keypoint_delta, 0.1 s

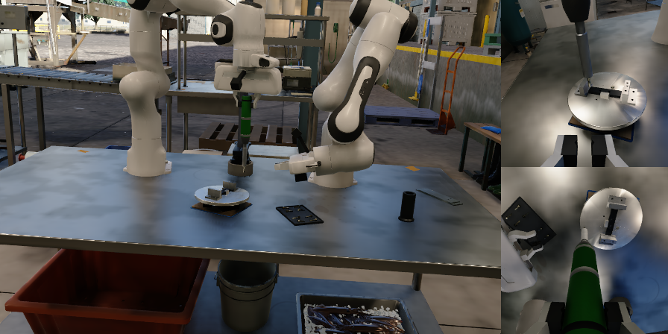R -3 209 1461, 0 100 1, -95 0 33, 30. L 102 394 1447, -98 19 8, 10 15 98, 11. Camera 1309, 1 27 96, 100 -4 0

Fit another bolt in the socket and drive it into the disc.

R464526506472500510528500491 L511492496511542498505528503
